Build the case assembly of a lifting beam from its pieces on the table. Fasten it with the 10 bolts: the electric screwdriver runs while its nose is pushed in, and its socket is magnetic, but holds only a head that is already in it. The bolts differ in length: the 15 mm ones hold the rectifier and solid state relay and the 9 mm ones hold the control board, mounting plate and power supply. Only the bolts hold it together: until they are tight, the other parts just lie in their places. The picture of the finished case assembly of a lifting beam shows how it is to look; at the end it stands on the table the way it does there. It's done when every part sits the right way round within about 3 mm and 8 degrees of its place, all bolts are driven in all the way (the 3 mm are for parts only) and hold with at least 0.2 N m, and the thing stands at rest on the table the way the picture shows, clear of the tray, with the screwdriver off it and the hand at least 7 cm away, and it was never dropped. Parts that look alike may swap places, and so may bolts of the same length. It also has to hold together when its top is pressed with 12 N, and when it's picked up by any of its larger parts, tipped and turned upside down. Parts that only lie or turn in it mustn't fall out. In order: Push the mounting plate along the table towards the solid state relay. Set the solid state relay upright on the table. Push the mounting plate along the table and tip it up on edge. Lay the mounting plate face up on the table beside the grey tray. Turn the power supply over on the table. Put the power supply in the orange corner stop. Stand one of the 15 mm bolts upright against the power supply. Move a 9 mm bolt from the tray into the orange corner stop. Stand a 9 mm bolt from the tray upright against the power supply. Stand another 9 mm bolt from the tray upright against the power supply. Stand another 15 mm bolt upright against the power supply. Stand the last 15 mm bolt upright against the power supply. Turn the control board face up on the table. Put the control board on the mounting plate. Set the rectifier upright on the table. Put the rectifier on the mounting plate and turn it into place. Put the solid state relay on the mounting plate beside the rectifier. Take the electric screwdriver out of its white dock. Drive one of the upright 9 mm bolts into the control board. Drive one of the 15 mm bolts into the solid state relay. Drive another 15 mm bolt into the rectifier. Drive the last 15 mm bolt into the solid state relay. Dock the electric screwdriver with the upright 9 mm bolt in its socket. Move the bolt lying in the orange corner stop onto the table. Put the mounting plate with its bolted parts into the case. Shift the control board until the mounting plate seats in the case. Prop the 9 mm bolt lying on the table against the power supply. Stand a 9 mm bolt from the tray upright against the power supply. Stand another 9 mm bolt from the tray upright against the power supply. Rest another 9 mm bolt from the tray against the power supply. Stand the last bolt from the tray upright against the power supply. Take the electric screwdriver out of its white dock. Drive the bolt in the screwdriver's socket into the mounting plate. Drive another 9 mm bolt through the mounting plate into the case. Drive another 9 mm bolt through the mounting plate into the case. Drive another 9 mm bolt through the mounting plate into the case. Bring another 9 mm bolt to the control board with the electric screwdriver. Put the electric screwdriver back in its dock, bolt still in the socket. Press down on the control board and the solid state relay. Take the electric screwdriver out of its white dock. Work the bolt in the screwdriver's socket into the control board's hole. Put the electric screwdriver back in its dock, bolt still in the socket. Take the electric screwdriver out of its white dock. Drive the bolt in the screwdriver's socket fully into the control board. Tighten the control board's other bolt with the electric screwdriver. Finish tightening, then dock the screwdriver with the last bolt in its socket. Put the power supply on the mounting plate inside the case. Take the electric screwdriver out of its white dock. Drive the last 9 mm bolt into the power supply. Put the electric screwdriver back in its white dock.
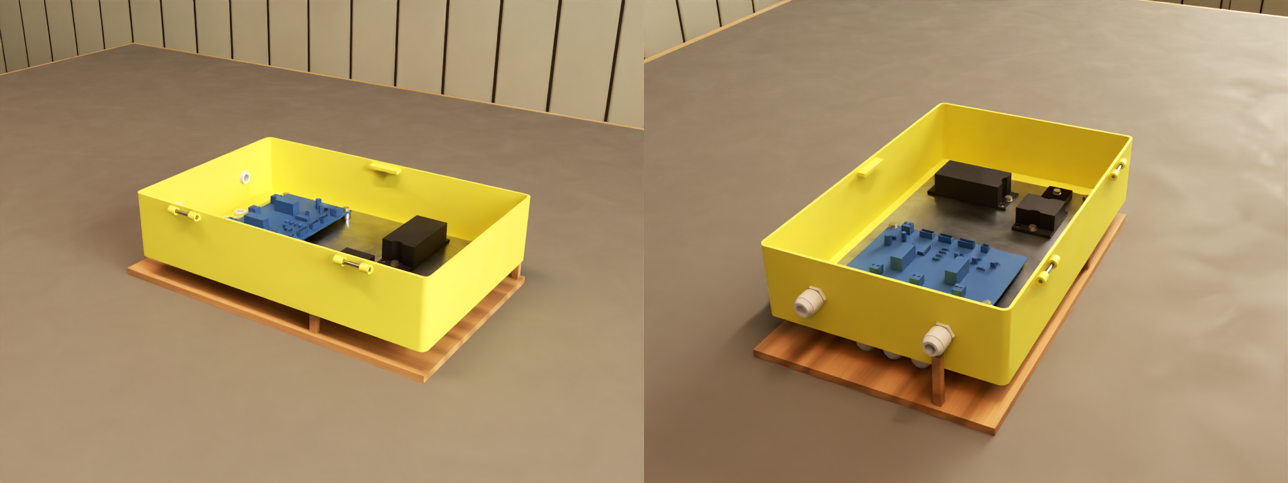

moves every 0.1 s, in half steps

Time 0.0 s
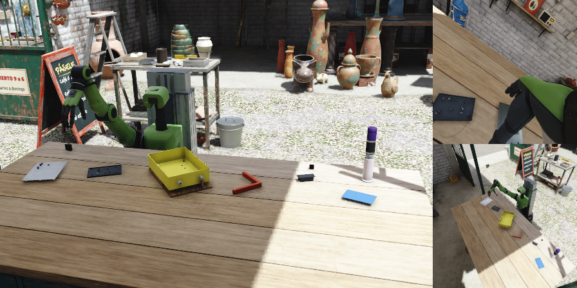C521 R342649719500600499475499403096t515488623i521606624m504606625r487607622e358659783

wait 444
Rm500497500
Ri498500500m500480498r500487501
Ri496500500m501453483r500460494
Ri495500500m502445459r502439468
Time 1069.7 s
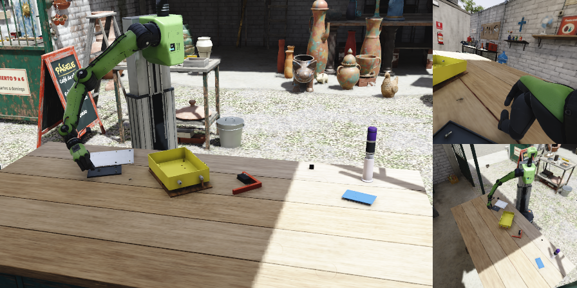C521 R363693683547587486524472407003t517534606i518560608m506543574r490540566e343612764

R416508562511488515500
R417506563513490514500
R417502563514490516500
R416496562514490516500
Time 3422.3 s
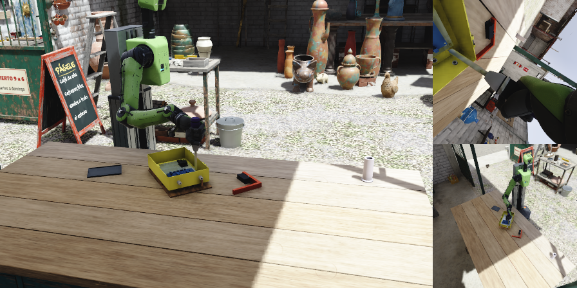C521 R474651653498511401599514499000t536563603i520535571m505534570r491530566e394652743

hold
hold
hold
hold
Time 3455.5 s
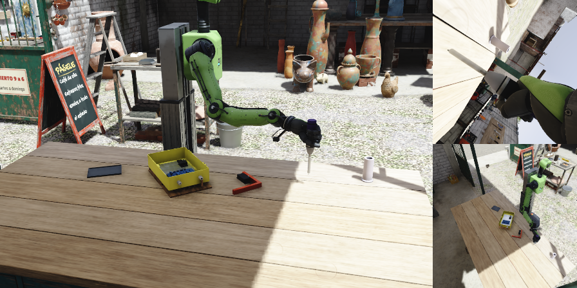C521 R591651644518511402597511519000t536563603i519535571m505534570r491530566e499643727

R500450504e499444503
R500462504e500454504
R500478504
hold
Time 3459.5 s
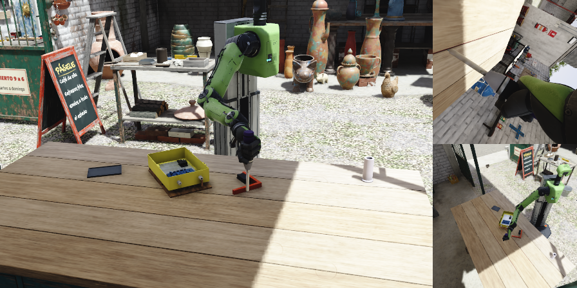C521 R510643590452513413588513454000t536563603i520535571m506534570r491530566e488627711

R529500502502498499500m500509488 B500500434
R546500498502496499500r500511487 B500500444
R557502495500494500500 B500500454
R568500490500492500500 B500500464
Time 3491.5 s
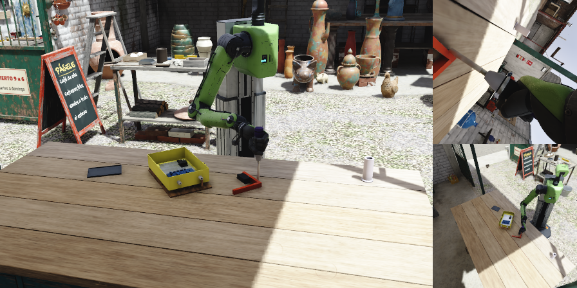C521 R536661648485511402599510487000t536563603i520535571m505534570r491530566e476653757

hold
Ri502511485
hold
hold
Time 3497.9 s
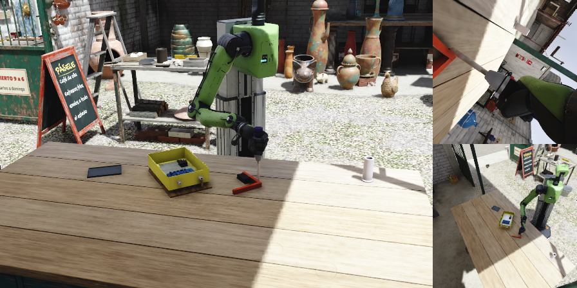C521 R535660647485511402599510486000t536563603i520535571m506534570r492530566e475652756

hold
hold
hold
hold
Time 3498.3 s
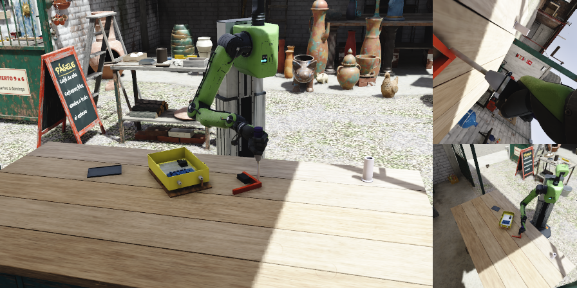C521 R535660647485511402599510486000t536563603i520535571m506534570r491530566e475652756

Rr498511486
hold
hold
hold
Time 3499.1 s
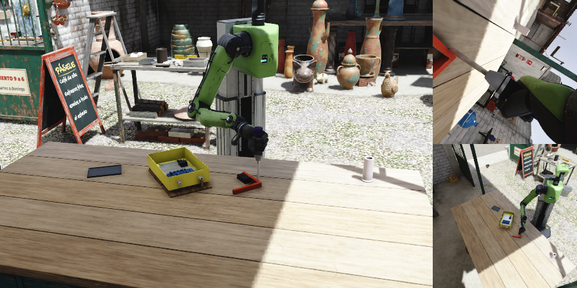C521 R535660648485511402599510486000t536563603i519535571m506534570r491530566e475652756

hold
hold
Rr499511486
hold
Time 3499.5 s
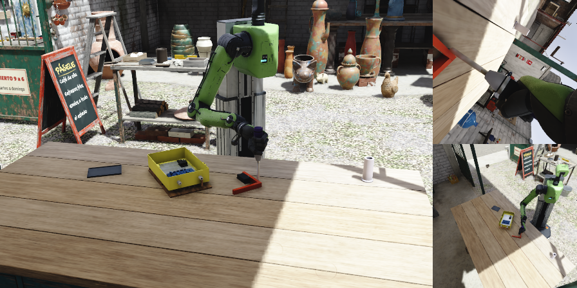C521 R535660647485511402599510486000t536563603i519535571m506534570r491530566e475652756

hold
hold
hold
hold
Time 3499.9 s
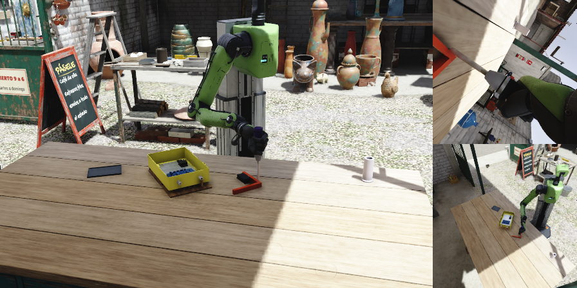C521 R535660647485511402599510486000t536563603i519535571m506534570r491530566e475652756

hold
hold
hold
Rm499509488
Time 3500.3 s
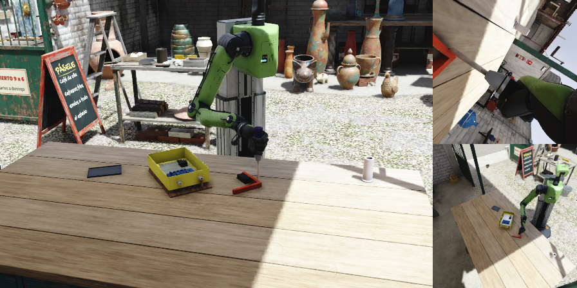C521 R535660647485511402599510486000t536563603i519535571m506534570r491530566e475652756

Ri502510485
hold
hold
Rm500509488
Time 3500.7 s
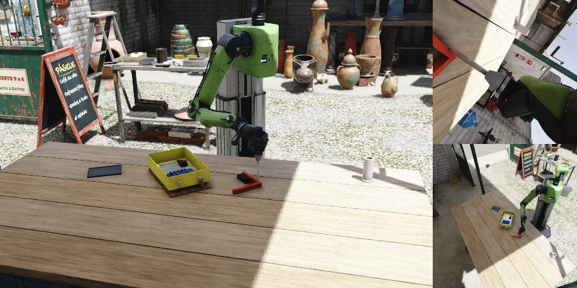C521 R535660647485511402599510486000t536563603i520535571m505534570r491530566e475652756

Rr500511487
hold
hold
hold
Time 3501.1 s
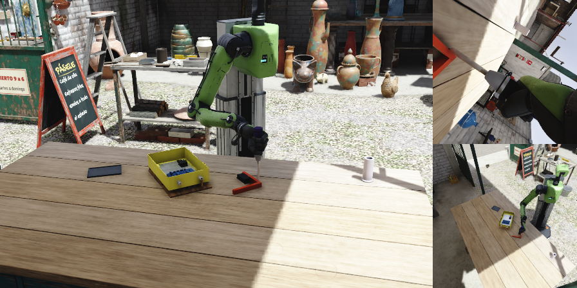C521 R535660647485511402599510486000t536563603i520535571m505534570r492530566e475652756

hold
hold
Rr499511486
hold
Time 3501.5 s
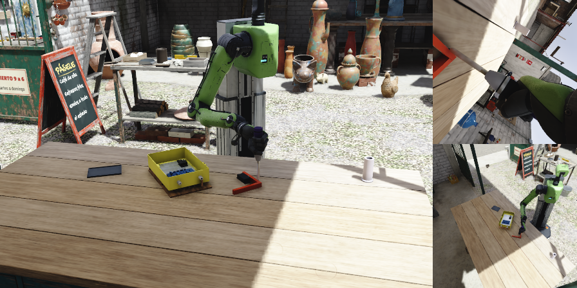C521 R535660647485511402599510486000t536563603i520535571m505534570r492530566e475652756

hold
hold
hold
hold
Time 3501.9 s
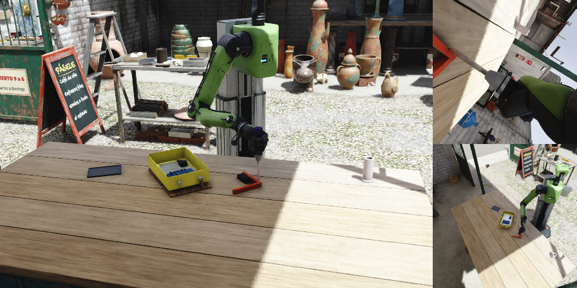C521 R535660647485511402599510486000t536563603i520535571m505534570r491530566e475652756

Rr498511486
hold
hold
hold
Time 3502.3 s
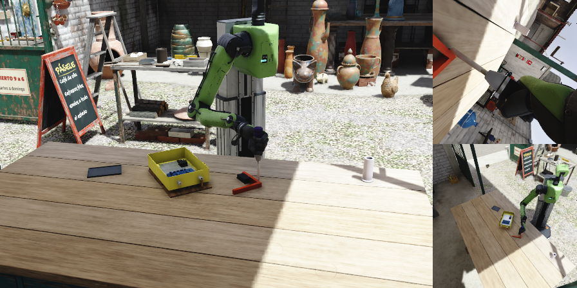C521 R535660647485511402599510486000t536563603i520535571m505534570r491530566e475652756

hold
hold
hold
hold
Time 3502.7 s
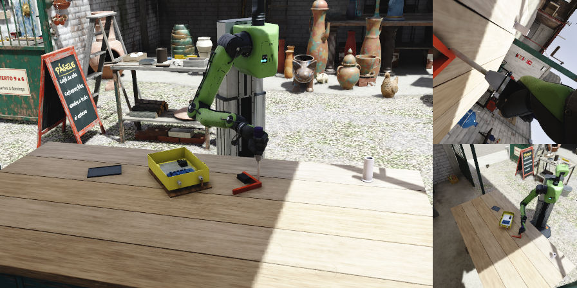C521 R535660647485511402599510486000t536563603i520535571m505534570r491530566e475652756

hold
hold
Rr499511487
hold
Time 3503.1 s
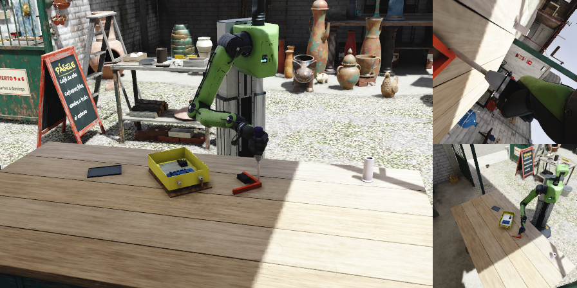C521 R535660647485511402599510486000t536563603i520535571m505534570r491530566e475652756

hold
hold
Ri501510484
hold
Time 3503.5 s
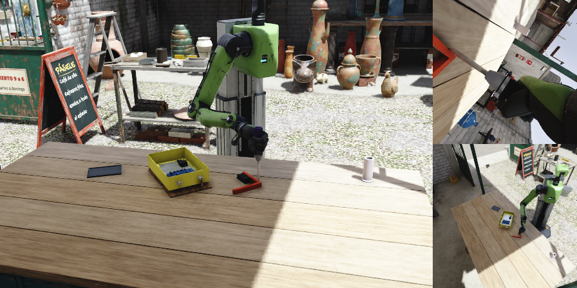C521 R535660647485511402599510486000t536563603i520535571m505534570r491530566e475652756

hold
hold
Rm500509488
Rr500511486
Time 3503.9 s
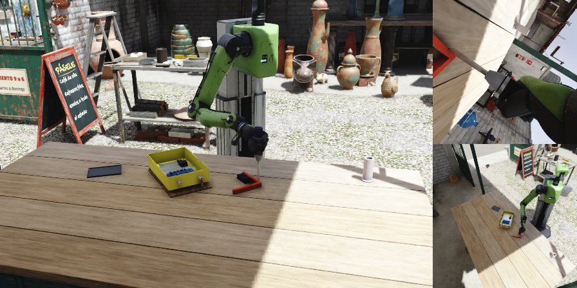C521 R535660647485511402599510486000t536563603i519535571m505534570r491530566e475652756

R494500507
R500500509
R502500510
R502500510
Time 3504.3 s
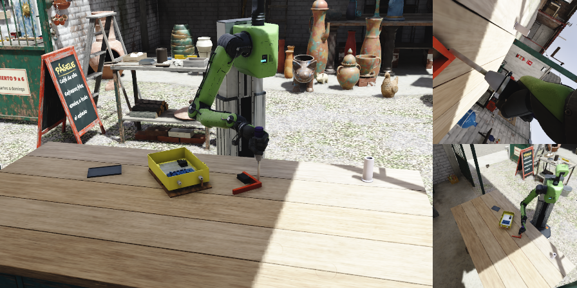C521 R536660648485511402599510486000t536563603i519535571m505534570r491530566e476653757

R502500510r499511487
R505500511
R505496511
R504494509
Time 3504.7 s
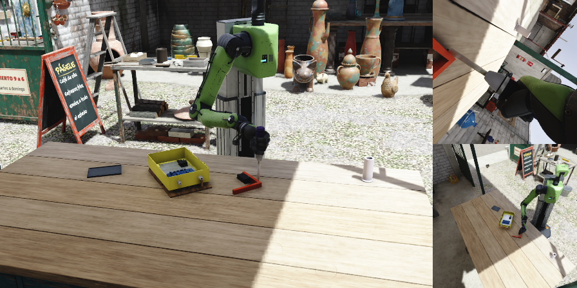C521 R537660649486510402598512487000t536563603i519535571m505534570r491530566e477654758

R503490505
R500486504
R496482502
R495482503i502510485
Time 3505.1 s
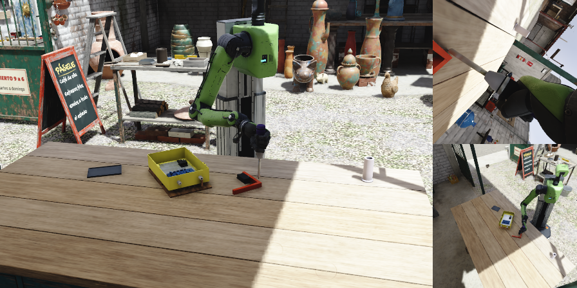C521 R537658649486509401598512487000t536563603i519535571m505534570r491530566e477653757

R495488503
R497494504
hold
hold
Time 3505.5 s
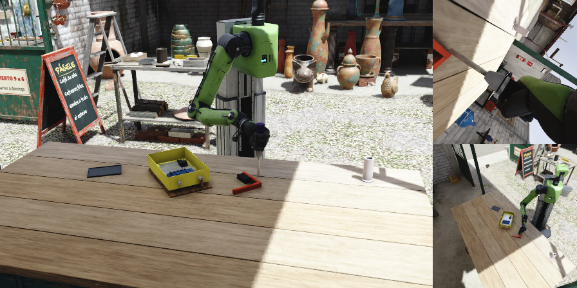C521 R537657649486509401598512487000t536563603i519535571m505534570r491530566e475653757

hold
hold
hold
hold
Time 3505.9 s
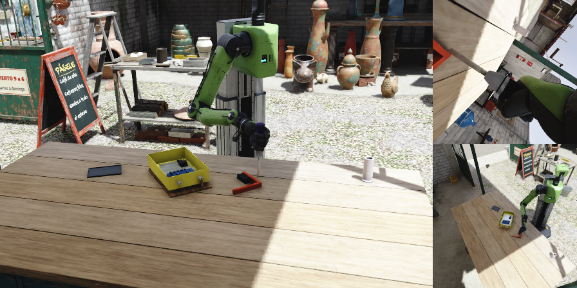C521 R537657649486509401598512487000t536563603i519535571m505534570r491530566e476653757

Rr499511487
hold
hold
hold
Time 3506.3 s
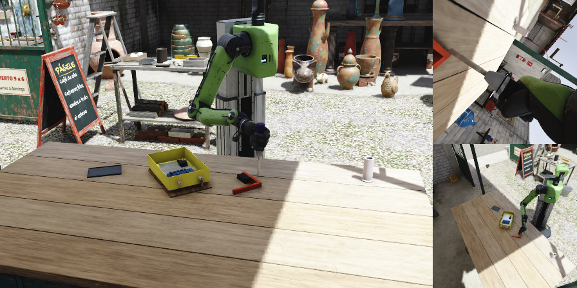C521 R537657649486509401598512487000t536563603i519535571m505534570r491530566e476653757

hold
hold
hold
hold
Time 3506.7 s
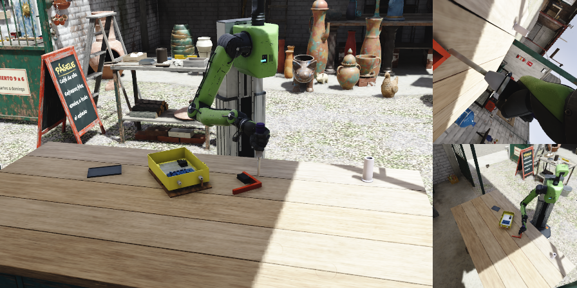C521 R537657649486509401598512487000t536563603i519535571m505534570r491530566e476653757

hold
hold
hold
hold
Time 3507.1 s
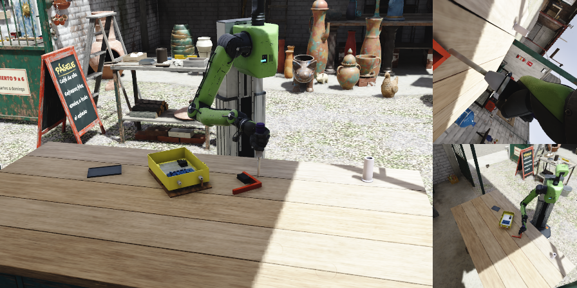C521 R537657649486509401598512487000t536563603i519535571m505534570r491530566e476653757

hold
hold
Ri502511485
Rm501509489
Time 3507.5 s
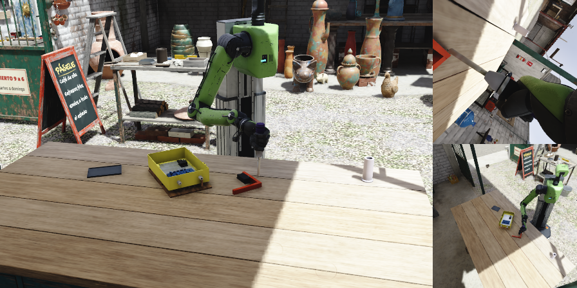C521 R537657649486509401598512487000t536563603i520535571m505534570r491530566e476653757

hold
hold
hold
hold
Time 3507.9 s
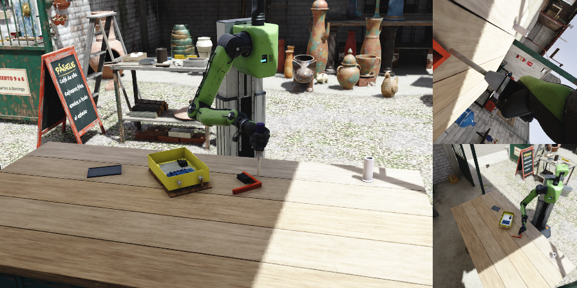C521 R537657649486509401598512487000t536563603i520535571m506534570r491530566e476653757

hold
Rr499511488
Rm500509488
hold
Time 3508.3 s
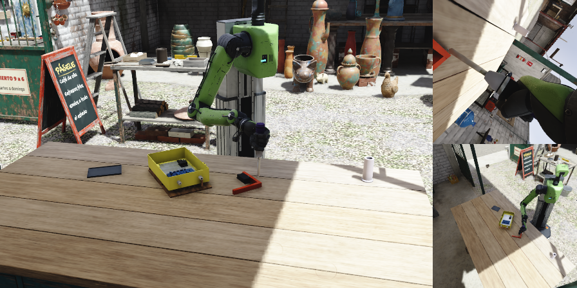C521 R537657649486509401598512487000t536563603i520535571m506534570r491530566e476653757

hold
hold
Rr499511487
hold
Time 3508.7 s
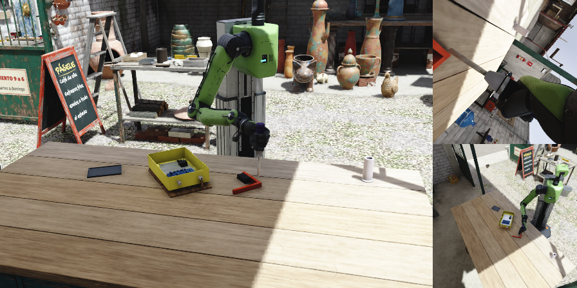C521 R537657649486509401598512487000t536563603i520535571m506534570r491530566e476653757

hold
hold
Rm499509488
hold
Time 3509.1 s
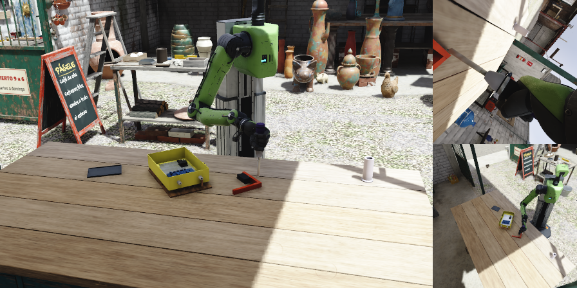C521 R537657649486509401598512487000t536563603i520535571m505534570r491530566e476653757

hold
hold
hold
hold
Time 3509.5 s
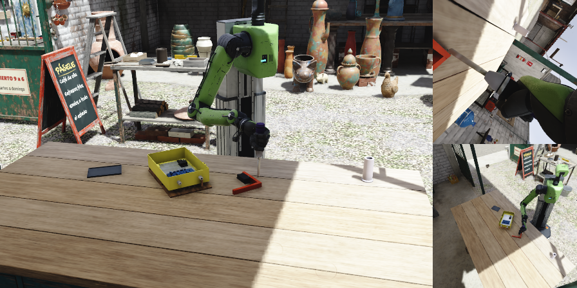C521 R537657649486509401598512487000t536563603i520535571m505534570r491530566e476653757

hold
Rm500509489
hold
hold
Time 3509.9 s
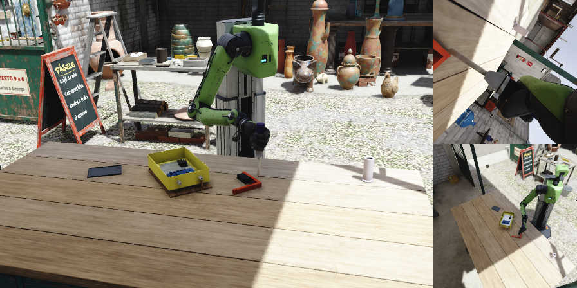C521 R537657649486509401598512487000t536563603i520535571m505534570r491530566e476653757

Rm501509488
hold
hold
Ri503511485
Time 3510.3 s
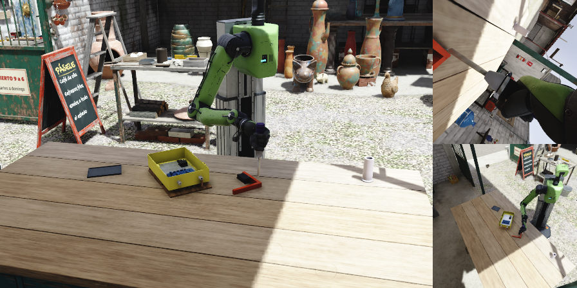C521 R537657649486509401598512487000t536563603i520535571m506534570r491530566e476653757

hold
hold
hold
Rm500509488
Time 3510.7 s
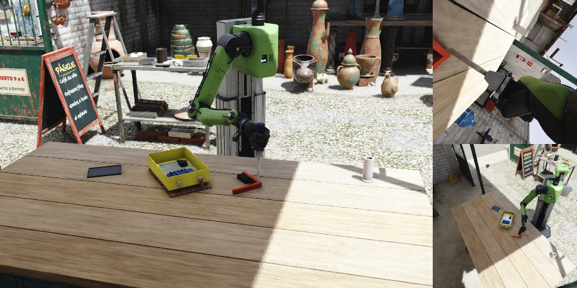C521 R537657649486509401598512487000t536563603i520535571m506534570r491530566e476653757

hold
Ri502511485
hold
hold
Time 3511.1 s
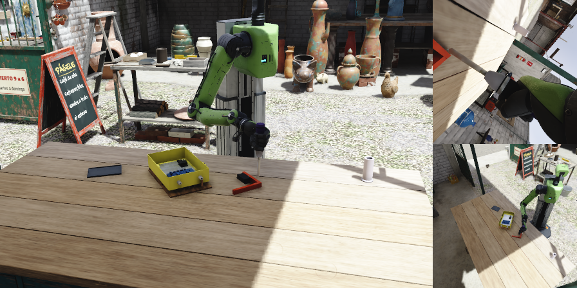C521 R537657649486509401598512487000t536563603i520535571m506534570r491530566e476653757

Rr500511486
hold
Rm499509488
hold
